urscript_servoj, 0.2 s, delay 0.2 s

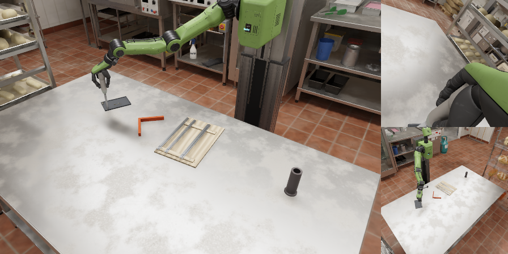R joints 50 33 44 -66 33, 636 -560 149, 0 -3 -100, 59 -81 2, 21, tips 15 21 124, 23 56 125, 6 57 125, -11 43 56. Torso joints 702. Base. Camera 1425 582 845, -65 -47 -59, -59 81 0
servoj([0.8743, 0.5827, 0.7748, -1.1588, 0.5721])
rq_move(198)
set_thumb([0.015, 0.021, 0.124])
set_index([0.023, 0.056, 0.125])
set_middle([0.006, 0.057, 0.125])
set_ring([-0.011, 0.043, 0.056])
set_torso([0.702])
set_base([0.000, 0.000, 0.0000])

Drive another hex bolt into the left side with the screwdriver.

servoj([0.8953, 0.5896, 0.7737, -1.1745, 0.5578])
rq_move(238)
set_thumb([0.015, 0.040, 0.120])
set_index([0.021, 0.048, 0.121])
set_middle([0.006, 0.049, 0.120])
set_ring([-0.010, 0.043, 0.056])
set_base([0.000, 0.000, -0.0001])
